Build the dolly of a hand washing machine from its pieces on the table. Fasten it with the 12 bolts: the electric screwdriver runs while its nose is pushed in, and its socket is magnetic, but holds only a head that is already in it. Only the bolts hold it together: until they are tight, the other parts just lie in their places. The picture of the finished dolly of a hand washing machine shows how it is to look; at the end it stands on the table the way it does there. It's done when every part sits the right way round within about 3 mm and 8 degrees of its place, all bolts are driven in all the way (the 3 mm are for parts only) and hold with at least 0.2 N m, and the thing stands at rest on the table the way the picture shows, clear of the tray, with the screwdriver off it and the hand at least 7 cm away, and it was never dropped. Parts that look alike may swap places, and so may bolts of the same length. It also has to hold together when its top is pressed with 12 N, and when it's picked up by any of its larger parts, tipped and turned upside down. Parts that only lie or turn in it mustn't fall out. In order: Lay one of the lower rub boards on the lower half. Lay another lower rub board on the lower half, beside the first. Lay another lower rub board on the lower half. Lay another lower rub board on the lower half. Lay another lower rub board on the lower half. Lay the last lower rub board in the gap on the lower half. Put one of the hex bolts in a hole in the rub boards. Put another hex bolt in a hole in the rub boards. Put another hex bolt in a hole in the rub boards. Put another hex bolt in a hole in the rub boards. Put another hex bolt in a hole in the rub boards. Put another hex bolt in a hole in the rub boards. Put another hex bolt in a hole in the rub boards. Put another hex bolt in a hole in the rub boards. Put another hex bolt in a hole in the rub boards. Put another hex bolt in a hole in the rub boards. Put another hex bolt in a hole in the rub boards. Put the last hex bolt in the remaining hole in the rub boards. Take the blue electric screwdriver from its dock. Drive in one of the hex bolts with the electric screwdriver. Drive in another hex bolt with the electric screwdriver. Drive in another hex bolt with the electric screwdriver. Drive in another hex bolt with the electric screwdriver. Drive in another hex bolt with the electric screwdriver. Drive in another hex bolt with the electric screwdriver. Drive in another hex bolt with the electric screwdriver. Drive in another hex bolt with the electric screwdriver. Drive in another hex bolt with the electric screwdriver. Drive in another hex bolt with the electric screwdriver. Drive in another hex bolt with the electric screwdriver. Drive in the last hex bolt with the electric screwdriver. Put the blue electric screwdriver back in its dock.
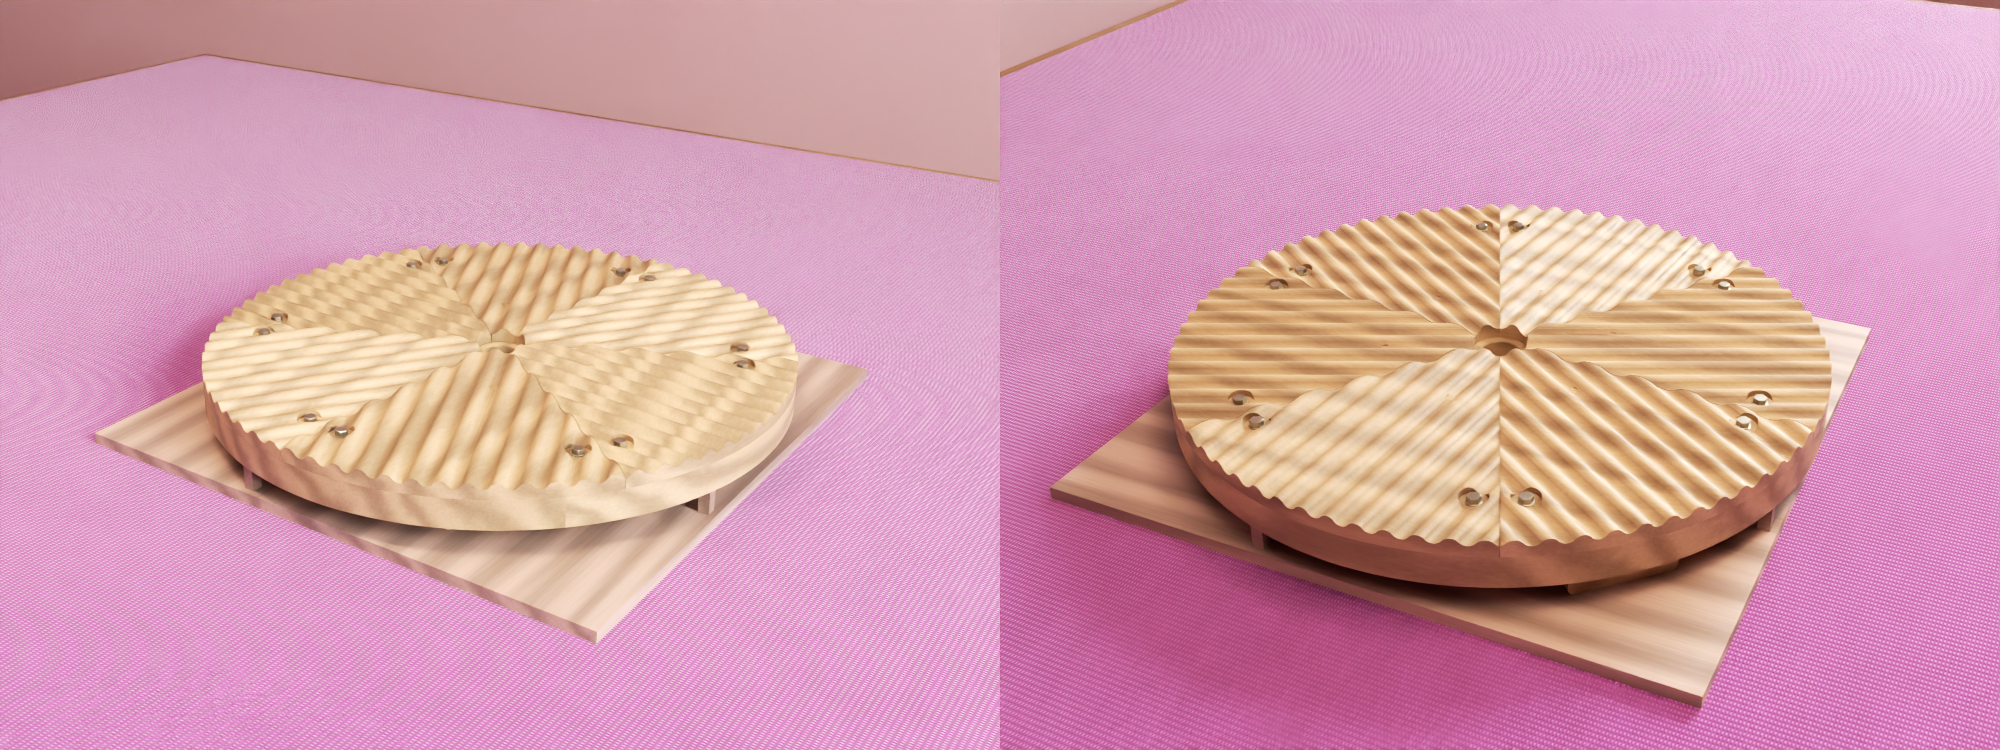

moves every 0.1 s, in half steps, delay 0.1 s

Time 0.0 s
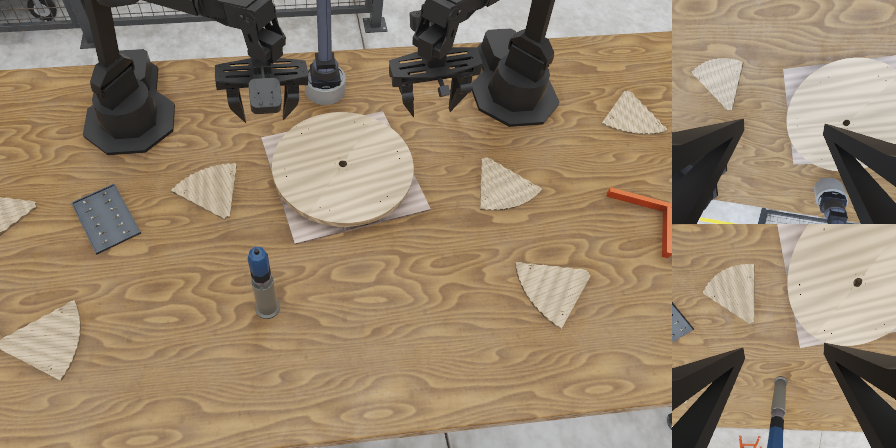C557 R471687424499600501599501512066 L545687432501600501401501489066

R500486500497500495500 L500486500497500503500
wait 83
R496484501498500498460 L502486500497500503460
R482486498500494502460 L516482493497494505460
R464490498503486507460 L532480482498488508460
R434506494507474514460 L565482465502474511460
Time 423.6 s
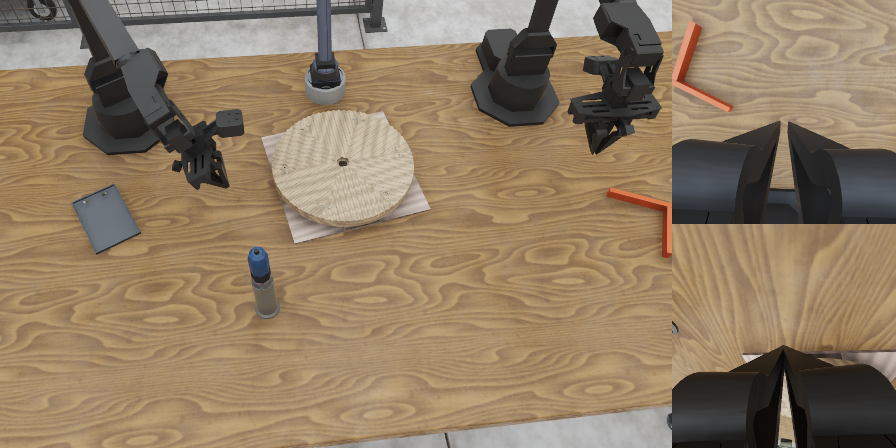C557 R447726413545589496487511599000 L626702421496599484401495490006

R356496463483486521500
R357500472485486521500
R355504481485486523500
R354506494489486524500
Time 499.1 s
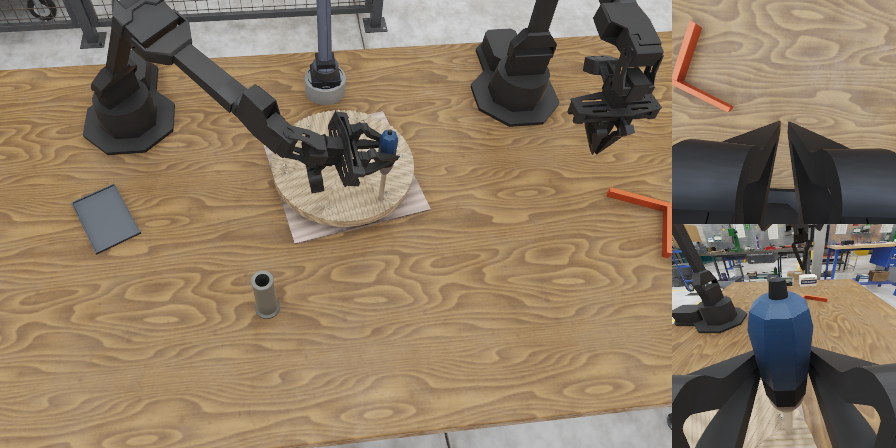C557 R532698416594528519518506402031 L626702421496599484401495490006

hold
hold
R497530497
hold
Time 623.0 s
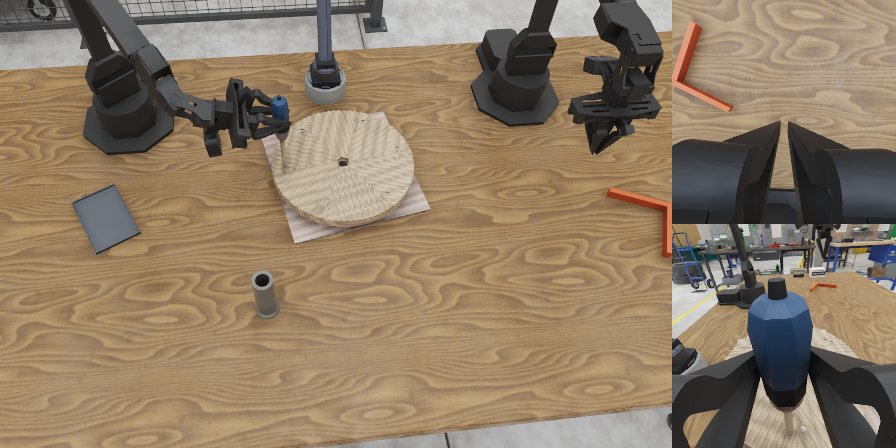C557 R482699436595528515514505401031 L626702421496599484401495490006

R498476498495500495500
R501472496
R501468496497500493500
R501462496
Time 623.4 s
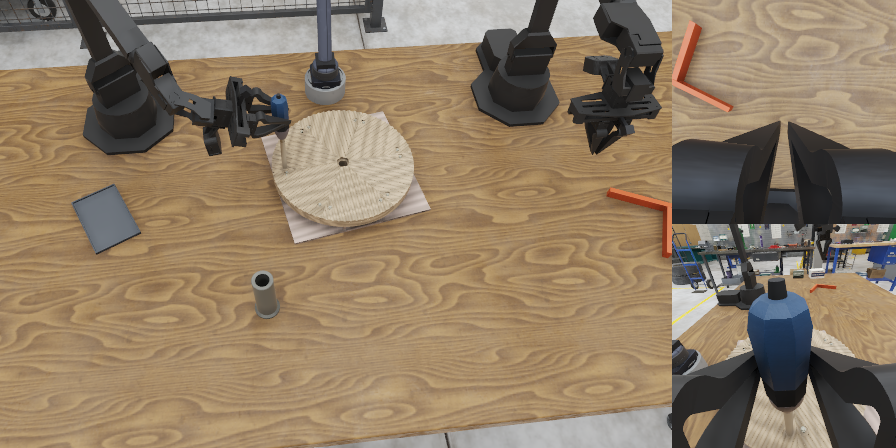C557 R482698436595528515514505401031 L626702421496599484401495490006

R501458496498500491500
R501452496
R501444496
R502438498
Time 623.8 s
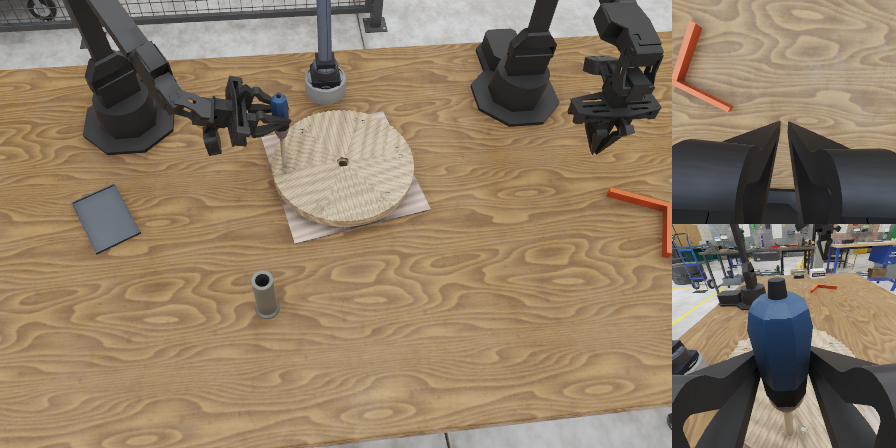C557 R482697436595528515514507401031 L626702421496599484401495490006

R502440500
R502444500
R502450500
hold
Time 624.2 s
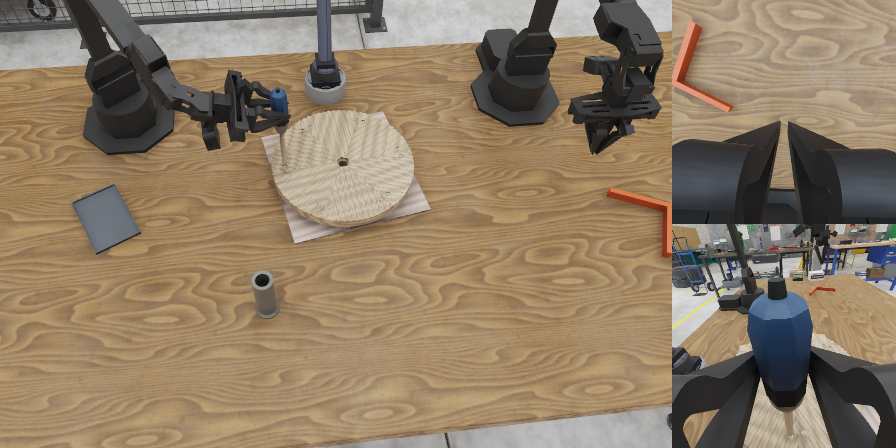C557 R482693436595527515514507401031 L626702421496599484401495490006

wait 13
R502464500
hold
hold
hold
hold
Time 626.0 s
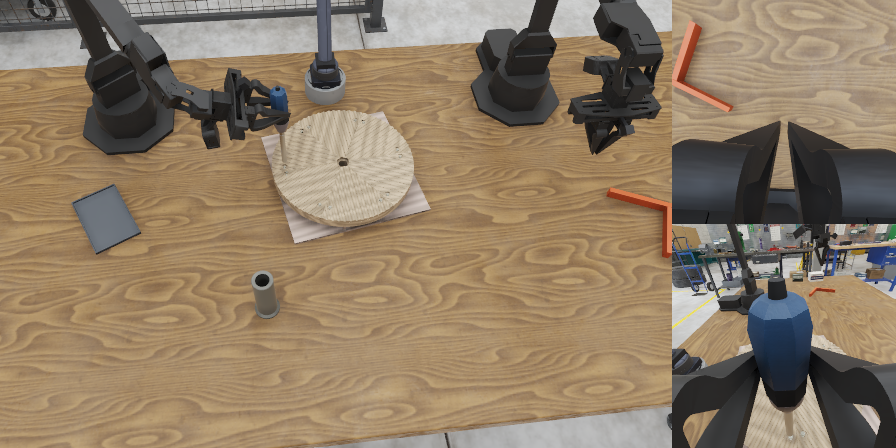C557 R482692436595527515514506401031 L626702421496599484401495490006

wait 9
R504464499493496492500
R510464490495486493500
R515466479495474493500
R515474466497466495500
R512480464497464497500
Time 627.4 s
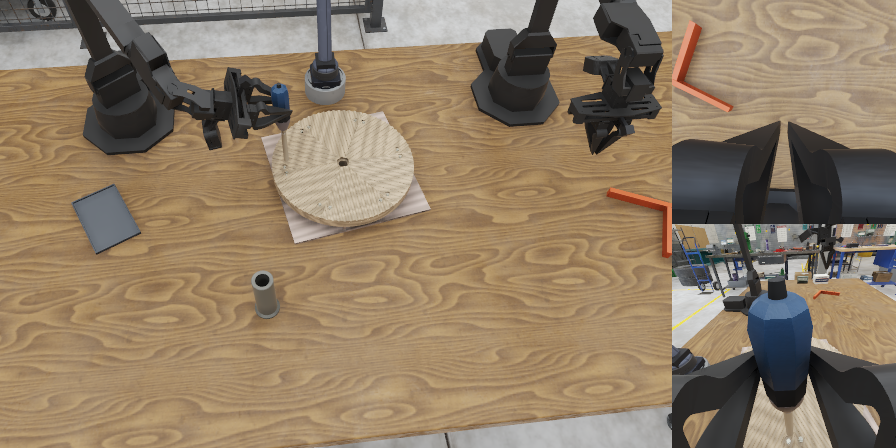C557 R483691435594526523523505403031 L626702421496599484401495490006

R507480475497474497500
hold
R505480495497494495500
R505480497
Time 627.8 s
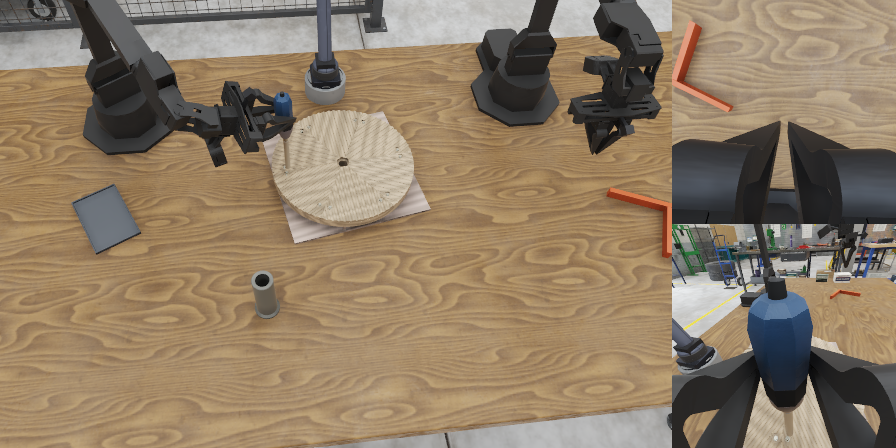C557 R484691432590527535535505406031 L626702421496599484401495490006

hold
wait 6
R502486498
R500492500499500496500
R500500502
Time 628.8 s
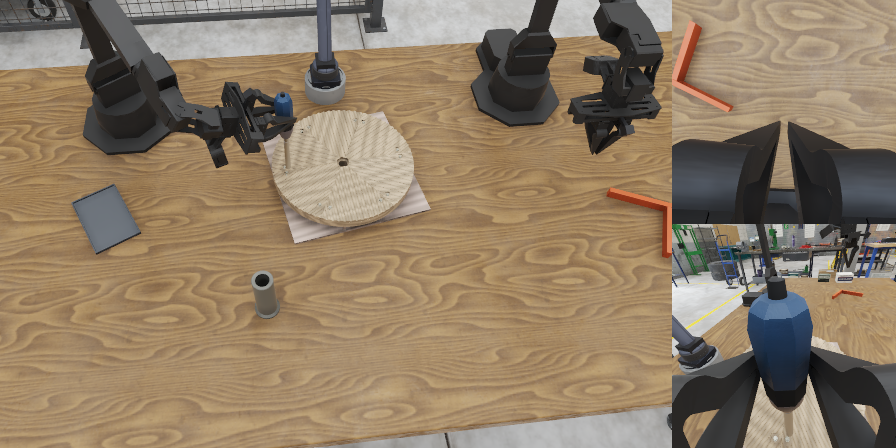C557 R484691432589527536536504407031 L626702421496599484401495490006

R497506503498502498500
R497508503
R498506502
R500500500
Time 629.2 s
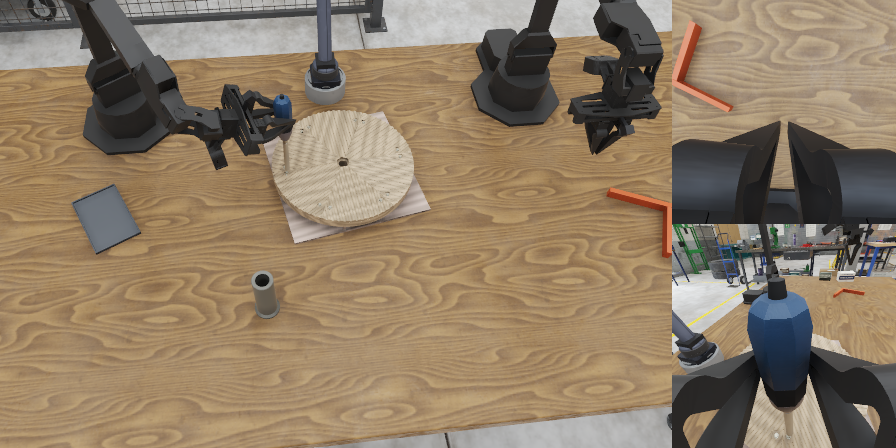C557 R483693432589528536536504407031 L626702421496599484401495490006

R500498500
R502496498
R502496498
R503496497
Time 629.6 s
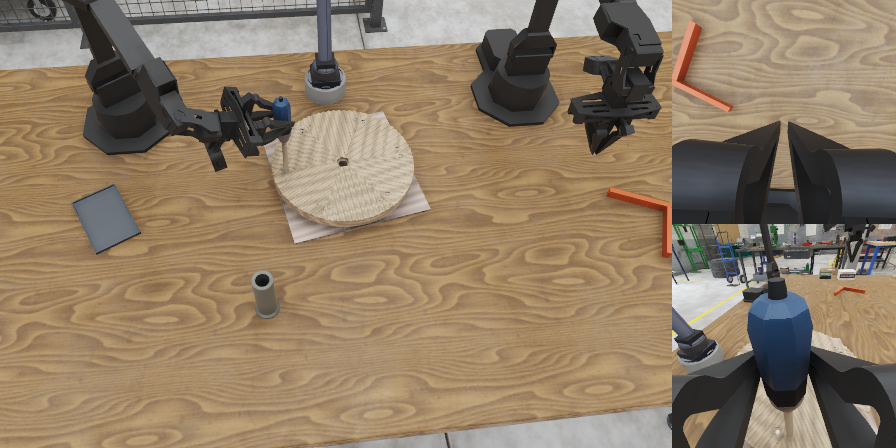C557 R483695433589528536536504407031 L626702421496599484401495490006

R503496497
R503496497
R503498497498502498500
R501496496
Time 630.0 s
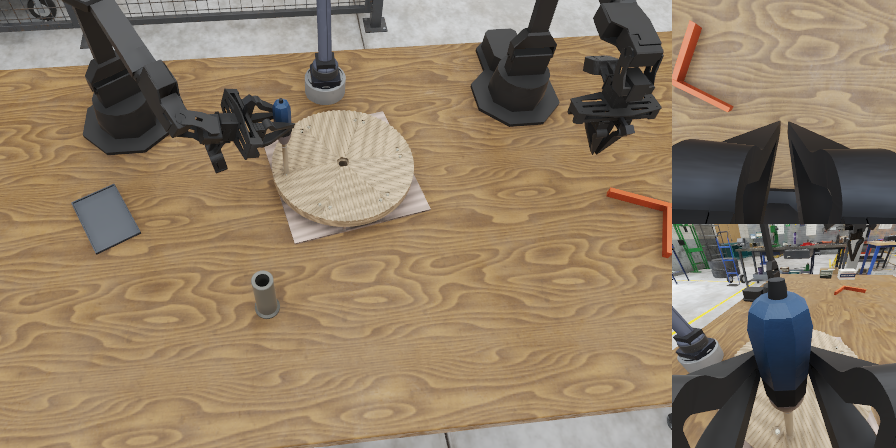C557 R483696433589528536536504407031 L626702421496599484401495490006

R500492498497500497500
R498490498495500497500
R498486498
hold
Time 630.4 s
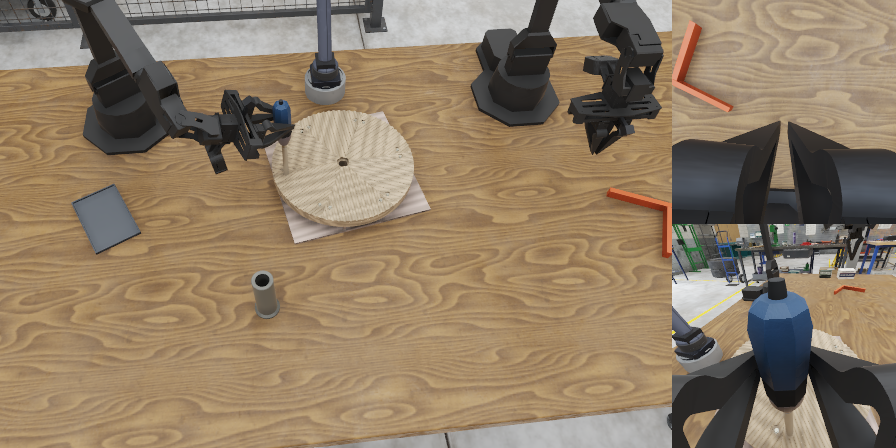C557 R483697432589528535536504407031 L626702421496599484401495490006

R498488498
hold
R500488500
hold
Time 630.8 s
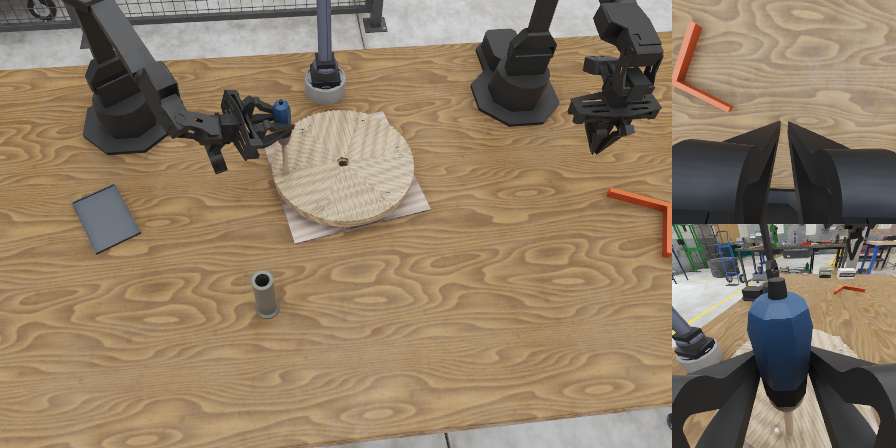C557 R483697432589528535536504407031 L626702421496599484401495490006

hold
hold
hold
hold
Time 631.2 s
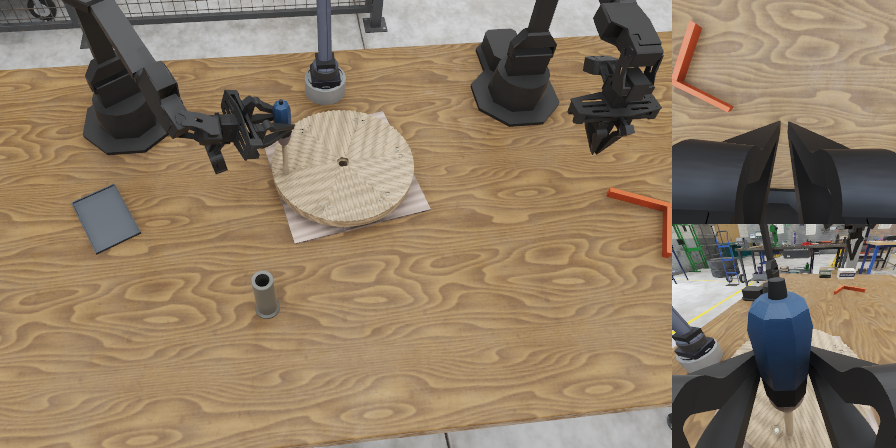C557 R483696432589528535536504407031 L626702421496599484401495490006

hold
R500488498
R501492496498500498500
R501496496
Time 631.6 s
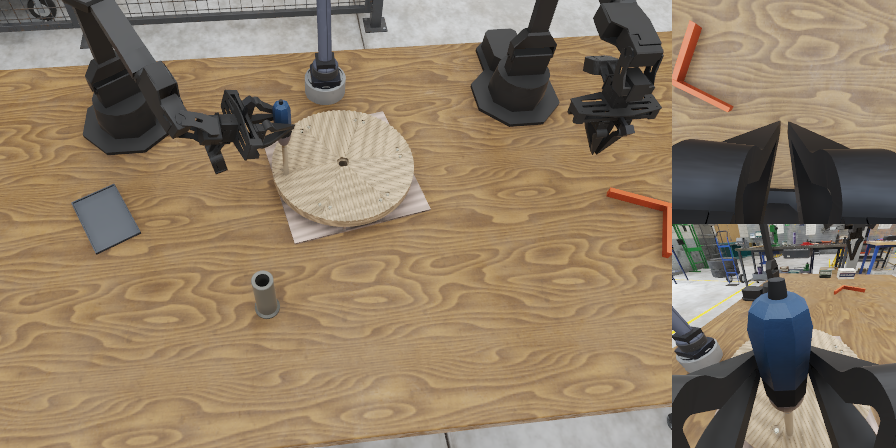C557 R483697432589528535536504407031 L626702421496599484401495490006

R499500496500500498500
R497506495
R497510497500500500500
R496516499498500502500
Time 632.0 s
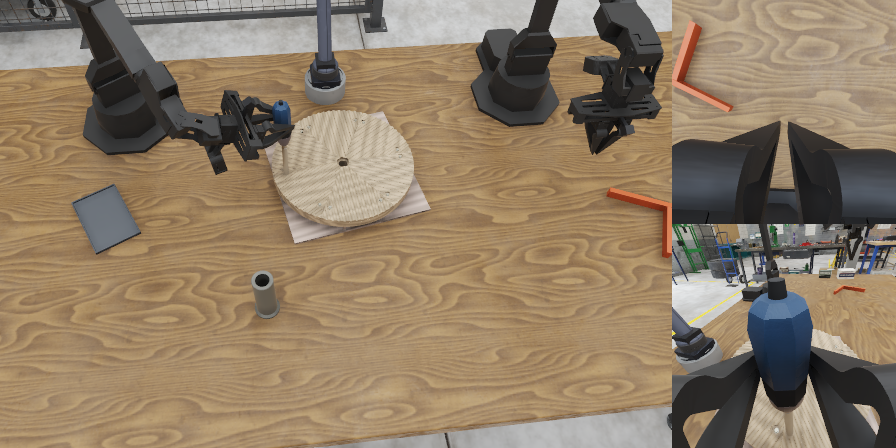C557 R483697432589527535536504407031 L626702421496599484401495490006

R496518499497500503500
R496520499
R496520499
R496520499
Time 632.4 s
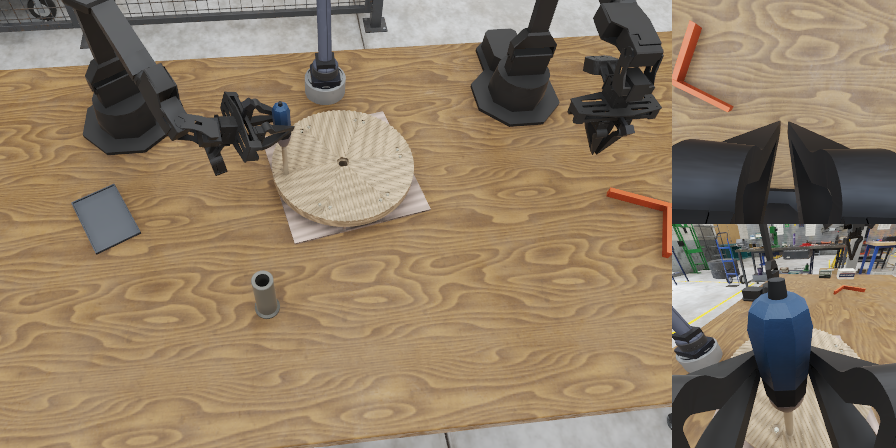C557 R483697432589527535536504407031 L626702421496599484401495490006

R496520499
hold
R496520499
hold
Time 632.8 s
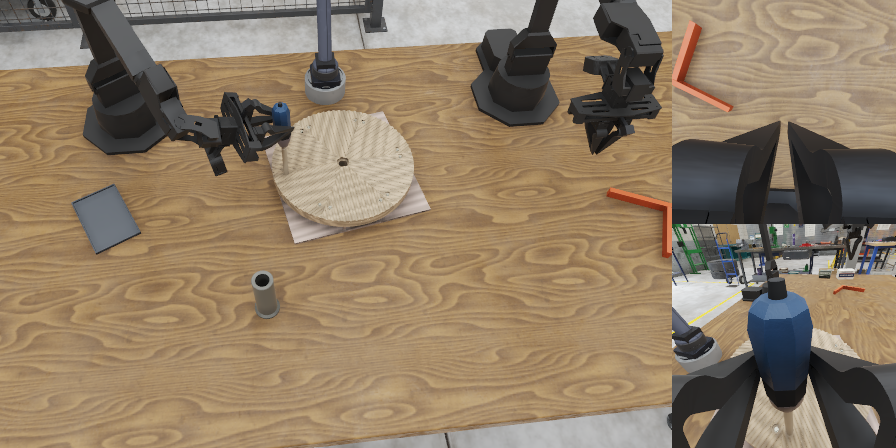C557 R482698432590527535535504407031 L626702421496599484401495490006

hold
hold
hold
hold
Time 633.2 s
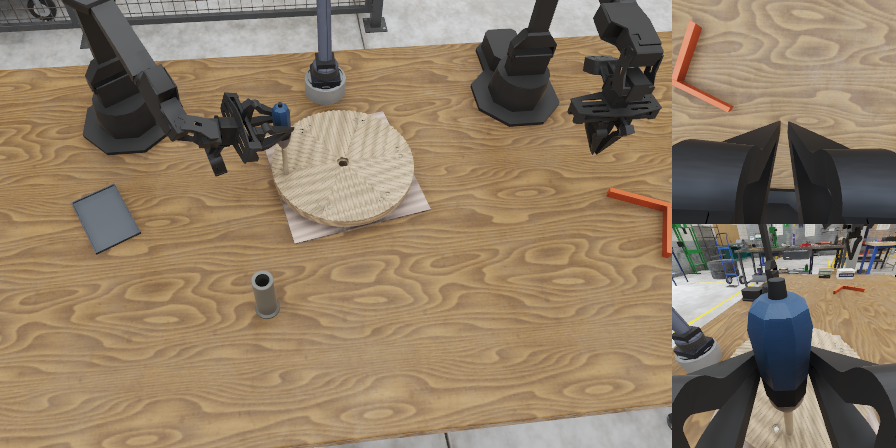C557 R483698432590527535535504407031 L626702421496599484401495490006

hold
hold
R496520499
hold
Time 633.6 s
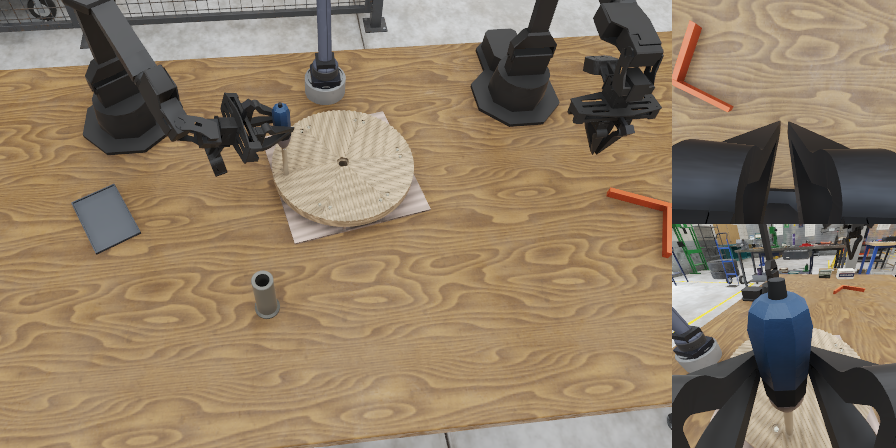C557 R483698432590527535535504407031 L626702421496599484401495490006

hold
hold
hold
hold
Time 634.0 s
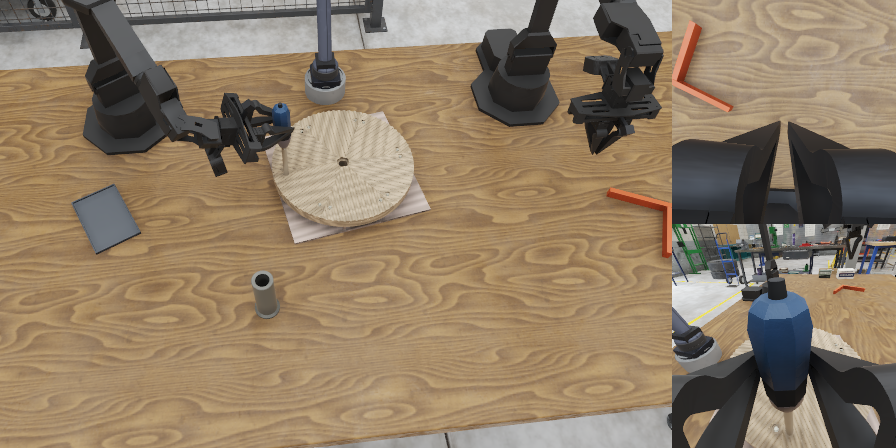C557 R483698432590527535535504407031 L626702421496599484401495490006

hold
R496520499
hold
hold
